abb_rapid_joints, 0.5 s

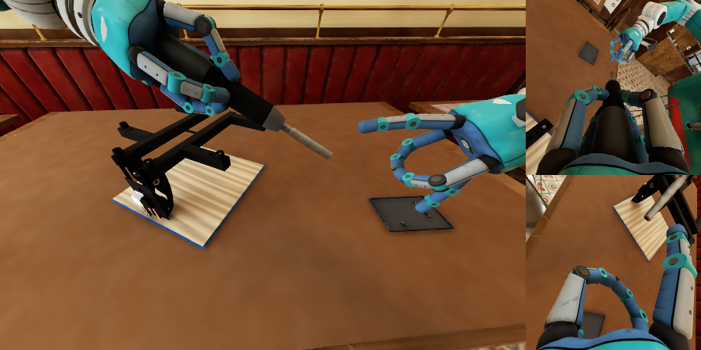R joints 64 65 -83 117 -76 32 -130, 378 -124 955, 0 69 -72, 100 -2 -2, 0, tips 0 -5 111, 86 0 116, 0 5 111, -86 0 116. L joints 52 71 -63 124 -55 31 -57, 364 107 1058, 1 -89 -45, 0 -45 89, 22, tips 0 17 123, 17 0 123, 0 -18 122, -18 0 123. Torso joints 519. Base. Head 12 42. Camera 158 18 1119, 73 16 -67, 21 -98 0
T_ROB_R: MoveAbsJ [63.7,64.8,-82.9,116.7,-75.9,32.5,-130.0], vmax, fine, tool0;
T_ROB_R: g_MoveTo 0.0;
T_ROB_R: Set_thumb [0.0,-4.8,110.6];
T_ROB_R: Set_index [86.4,0.0,116.0];
T_ROB_R: Set_middle [0.0,5.2,110.7];
T_ROB_R: Set_ring [-86.2,0.0,115.9];
T_ROB_L: MoveAbsJ [52.1,70.7,-63.0,123.7,-54.7,30.8,-56.9], vmax, fine, tool0;
T_ROB_L: g_MoveTo 21.8;
T_ROB_L: Set_thumb [0.0,16.8,122.5];
T_ROB_L: Set_index [17.4,0.0,122.8];
T_ROB_L: Set_middle [0.0,-18.4,122.1];
T_ROB_L: Set_ring [-17.7,0.0,122.8];
Set_torso [518.7];
Set_base [0.0,0.0,0.0];
Set_head [12.1,42.0];

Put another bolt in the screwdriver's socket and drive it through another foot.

T_ROB_R: MoveAbsJ [63.9,63.4,-83.0,117.9,-78.0,31.1,-128.9], vmax, fine, tool0;
T_ROB_R: Set_thumb [0.0,-1.8,108.5];
T_ROB_R: Set_index [88.5,0.0,114.6];
T_ROB_R: Set_middle [0.0,0.2,106.6];
T_ROB_R: Set_ring [-87.5,0.0,114.5];
T_ROB_L: MoveAbsJ [52.5,70.9,-63.3,123.8,-54.3,30.6,-57.2], vmax, fine, tool0;
T_ROB_L: g_MoveTo 6.9;
T_ROB_L: Set_thumb [-1.0,-13.2,100.2];
T_ROB_L: Set_index [-23.6,1.0,87.8];
T_ROB_L: Set_middle [-3.0,20.6,89.1];
T_ROB_L: Set_ring [24.3,0.0,86.8];
Set_head [12.2,41.9];
